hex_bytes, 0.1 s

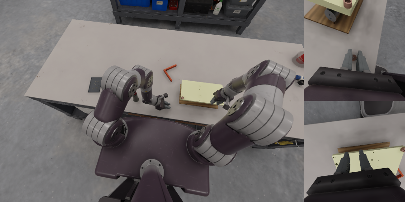R 419 763 319, -4 100 0, -100 -4 8, 30. L 124 889 342, 71 70 2, 3 -1 -100, 17. Base. Camera 924, 0 92 40, 100 0 0

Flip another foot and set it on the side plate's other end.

7D48F97907607CE6ADAD78667F177C7FA8018EAFFF800800800
